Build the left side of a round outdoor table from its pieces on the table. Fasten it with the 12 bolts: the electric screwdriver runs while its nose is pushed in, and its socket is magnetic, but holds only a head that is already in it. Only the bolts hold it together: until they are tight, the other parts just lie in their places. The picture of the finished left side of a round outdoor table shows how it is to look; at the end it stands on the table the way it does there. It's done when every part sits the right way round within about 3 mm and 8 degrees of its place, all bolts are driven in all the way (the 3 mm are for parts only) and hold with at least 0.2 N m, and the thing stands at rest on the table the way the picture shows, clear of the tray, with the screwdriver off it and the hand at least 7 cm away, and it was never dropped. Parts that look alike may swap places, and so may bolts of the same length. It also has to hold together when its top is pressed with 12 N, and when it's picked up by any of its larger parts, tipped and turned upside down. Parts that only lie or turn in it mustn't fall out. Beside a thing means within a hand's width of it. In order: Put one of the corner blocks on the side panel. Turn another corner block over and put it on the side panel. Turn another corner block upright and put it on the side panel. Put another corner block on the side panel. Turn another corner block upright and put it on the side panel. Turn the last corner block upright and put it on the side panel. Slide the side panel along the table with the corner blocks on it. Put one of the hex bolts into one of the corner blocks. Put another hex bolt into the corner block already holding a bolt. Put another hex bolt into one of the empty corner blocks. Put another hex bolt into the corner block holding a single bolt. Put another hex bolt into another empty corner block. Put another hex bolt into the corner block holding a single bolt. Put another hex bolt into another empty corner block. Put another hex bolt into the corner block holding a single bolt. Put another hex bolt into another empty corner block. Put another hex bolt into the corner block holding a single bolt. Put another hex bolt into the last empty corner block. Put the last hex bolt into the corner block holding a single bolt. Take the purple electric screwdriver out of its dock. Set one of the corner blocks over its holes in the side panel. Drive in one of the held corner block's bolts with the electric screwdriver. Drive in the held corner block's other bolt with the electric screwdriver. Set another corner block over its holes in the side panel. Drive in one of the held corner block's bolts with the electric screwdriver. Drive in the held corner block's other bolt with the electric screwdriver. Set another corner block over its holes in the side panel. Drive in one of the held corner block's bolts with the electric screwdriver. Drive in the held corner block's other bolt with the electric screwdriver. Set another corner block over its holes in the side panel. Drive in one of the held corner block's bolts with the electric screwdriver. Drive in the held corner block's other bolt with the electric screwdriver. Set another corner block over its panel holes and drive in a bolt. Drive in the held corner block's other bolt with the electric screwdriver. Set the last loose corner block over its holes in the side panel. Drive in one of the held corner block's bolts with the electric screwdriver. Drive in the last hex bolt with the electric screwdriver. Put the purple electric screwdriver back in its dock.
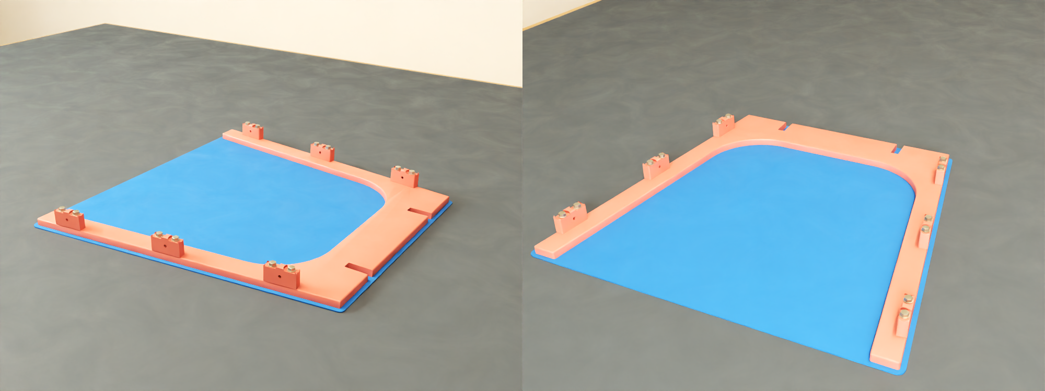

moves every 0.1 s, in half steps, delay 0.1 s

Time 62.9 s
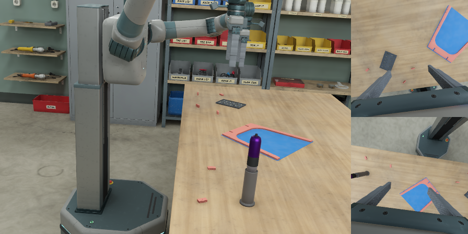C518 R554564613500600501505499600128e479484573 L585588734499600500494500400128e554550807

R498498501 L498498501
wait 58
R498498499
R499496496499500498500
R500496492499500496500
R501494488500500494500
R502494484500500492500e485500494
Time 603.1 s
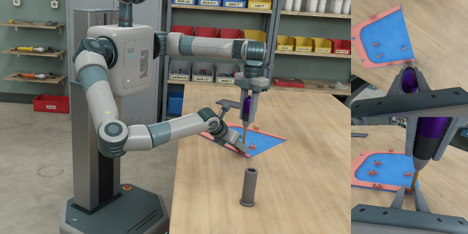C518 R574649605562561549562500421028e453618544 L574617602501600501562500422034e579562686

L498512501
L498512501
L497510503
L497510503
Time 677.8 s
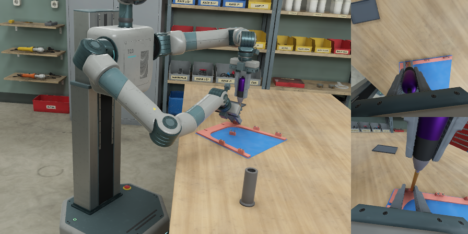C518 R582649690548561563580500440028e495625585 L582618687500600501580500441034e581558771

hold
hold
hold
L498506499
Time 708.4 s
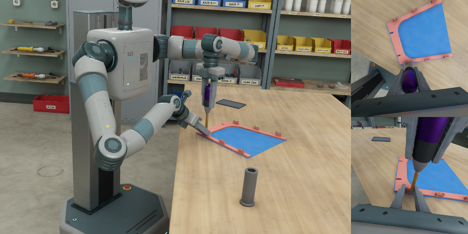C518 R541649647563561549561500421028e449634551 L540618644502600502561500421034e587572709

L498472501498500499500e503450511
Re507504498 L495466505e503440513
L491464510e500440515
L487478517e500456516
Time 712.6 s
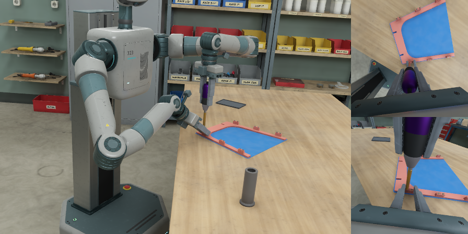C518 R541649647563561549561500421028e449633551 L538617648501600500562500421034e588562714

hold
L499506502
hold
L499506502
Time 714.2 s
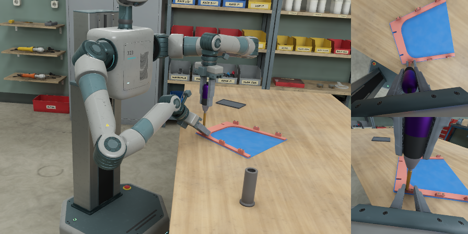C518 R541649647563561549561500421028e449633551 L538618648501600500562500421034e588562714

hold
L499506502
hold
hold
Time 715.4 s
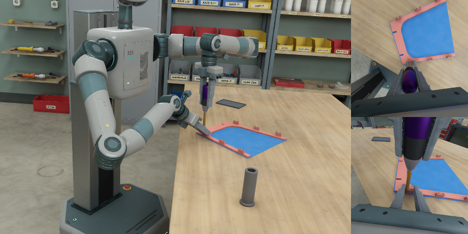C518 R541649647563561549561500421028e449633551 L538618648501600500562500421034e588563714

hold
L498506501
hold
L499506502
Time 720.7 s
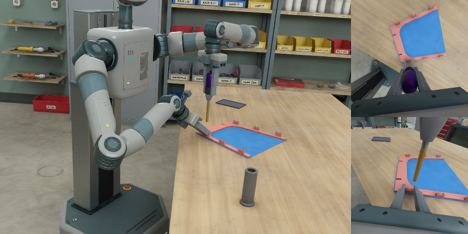C518 R541649647563561549562500421028e449633551 L540603645501600500562499421034e586550713

L498464501
R498502501499500502515
R498502501499500502511
hold
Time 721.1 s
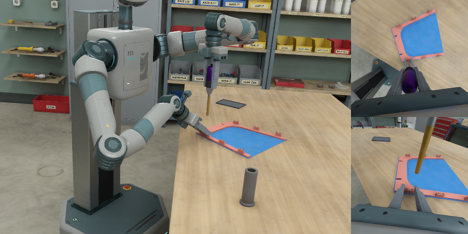C518 R540650647562561549562500421040e449634551 L540597645501600501562500421034e585545714

hold
hold
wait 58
R496494499 L503494503500496500500
R495484497 L511488507500490500500
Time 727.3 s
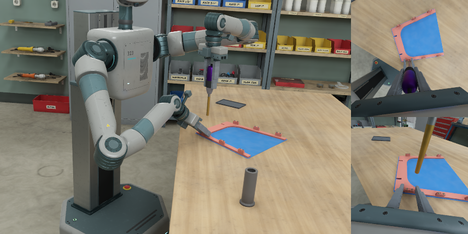C518 R541650647562561549562500421039e449634551 L540597645501600501562500421034e585545714

R490470491 L521478514500482500500
R486458484498500499500 L534470521500472500500e499474541
R483448471496502501500 L546462529500464500500e497454559
R483442454493504504500 L553456533500456500500
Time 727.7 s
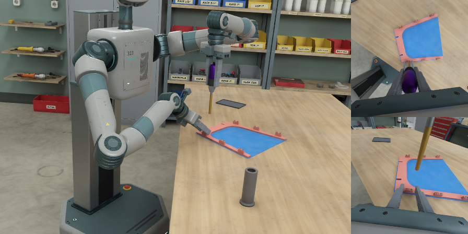C518 R539646646562561548561500421039e449631549 L543595646501600501568500427034e585544717

R488440437488508505500 L559452536498452499500
R491444419483510508500 L562452537498450499500
R494446405481510509500 L564452538500450500500e492478560
R494448397480512511500e493410450 L564452538500450500500
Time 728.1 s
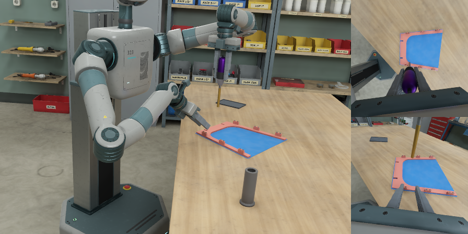C518 R537637636562566542558497419039e449622543 L553588652501600501585500447034e584537728

R493448393478512511500 L562450539501450498500e485464556
R492446390478514511500 L560450539501452498500e482458553
R492444390478514511500 L553456535501456498500
R491442388478514511500 L544462528500462500500
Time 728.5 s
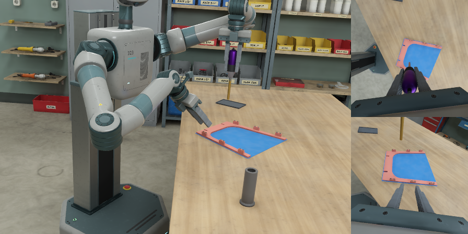C518 R537628619561574530553490416039e447607535 L564581658500600501597500474034e582532738

R489442387478514511500 L532472521500472500500
R487440387478514511500 L521480514500482500500
R483436386477514510500 L510488509
R481434385477514510500
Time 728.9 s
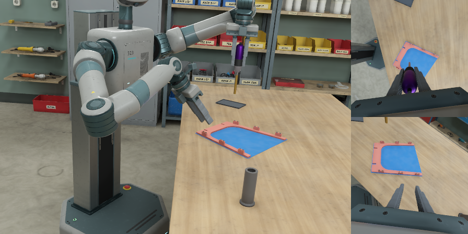C518 R535619600558580516547483413039e443594530 L570576662500600501600500492034e581529743

R480432387477514510500
R480430387478514513500e477428486
R480428387478514513500
R477426384478514511500
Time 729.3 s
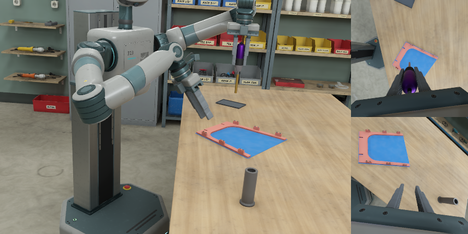C518 R533608581554584501542474413039e439582527 L571575662500600501600500493034e580529743

R477424386478514511500
R474422388477514510500
R474418388477514510500
R474416389477514510500
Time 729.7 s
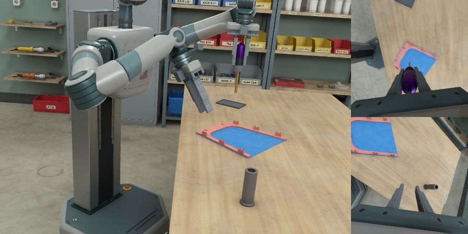C518 R529596561548587487537466413039e434572525 L571575662500600501600500493034e581529744

R474418396478512511500e484436500
R475424406481512509500e481432501
R479436424483510508500e481436503
R484450444488508505500e482444504 Le499496498
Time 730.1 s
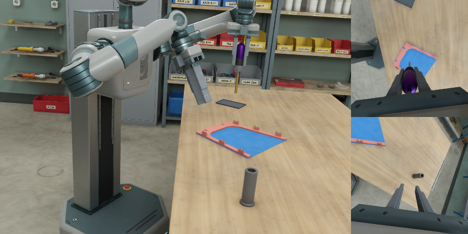C518 R526583543541587473533458415039e431562525 L571575662500600501600500493034e581529743

R488470466491504504500
hold
hold
R498496499
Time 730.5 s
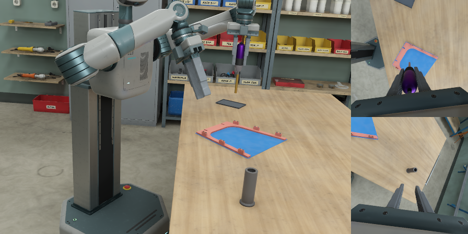C518 R524577536538587467532454417039e429554525 L571575662500600501600500493034e580528744

hold
hold
hold
B501499500
B503495500
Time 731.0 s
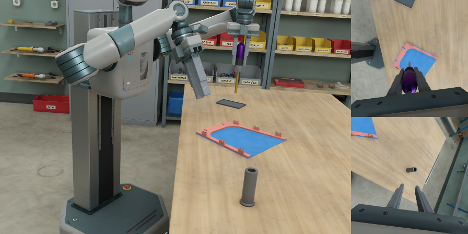C518 R524577536537586466532454417039e429554525 L571575662500600501600500493034e580528744

B506489500
B510483500
B514476500
B517470500
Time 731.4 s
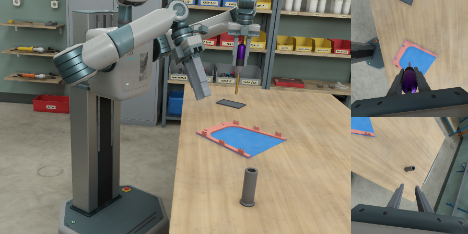C518 R523576530537586466532454417039e429554521 L571575656500600501600500493034e580528739

B521465500
B524460500
B527455500
B529450500
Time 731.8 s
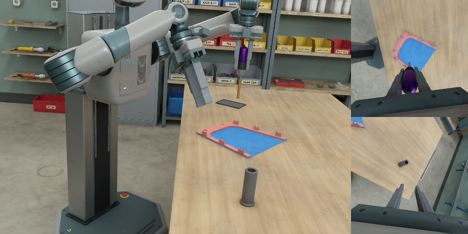C518 R523577511537586466532454417039e428554503 L570575638500600501600500493034e579528721

B531447500
B532444500
B534441499
B536439499
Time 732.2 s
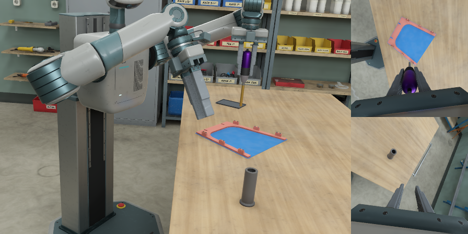C518 R521577484537586466532454417039e426554477 L568575610500600501600500493034e578528695

B536438500
B536438500
B536438500
B536439500
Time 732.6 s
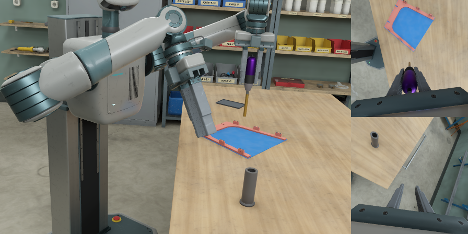C518 R519577452537586466531454417039e424554446 L567575579500600501600500493034e576528664

B535441500
B534443500
B532446500
B529449500
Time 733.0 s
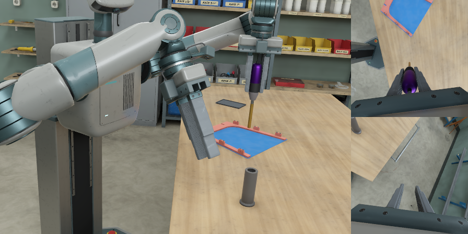C518 R518577423537586466532454417039e423554416 L565575549500600501600500493034e575528634

B527453499
B525458500
B522463500
B518469500
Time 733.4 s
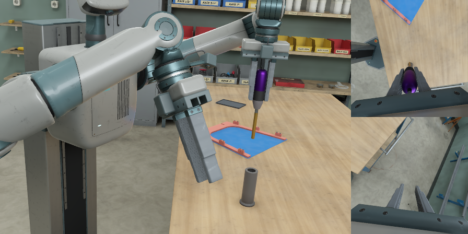C518 R516577400538586467531454417039e421554392 L564575526500600501600500493034e573528610

B515475500
B511481500
B507486500
B504493500
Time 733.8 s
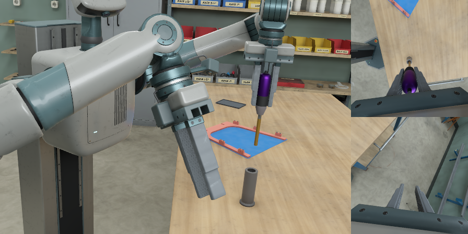C518 R515577388537586466531454417039e421554379 L563575515500600501600500493034e573528597

hold
hold
hold
hold
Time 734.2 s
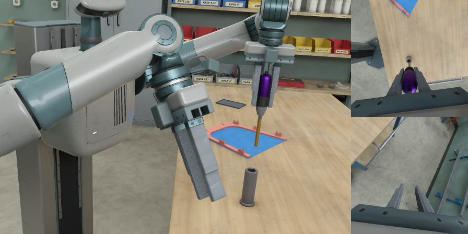C518 R516577387537586466531454417039e420554377 L563575514500600501600500493034e572528595

hold
hold
hold
hold
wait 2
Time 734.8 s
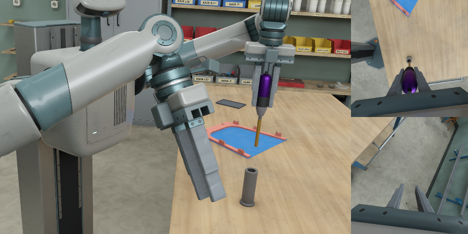C518 R516577387537586466531454417039e421554377 L563575514500600501600500493034e572528595

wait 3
L498498501
L498506501
L498516501
L496530501
L496538499
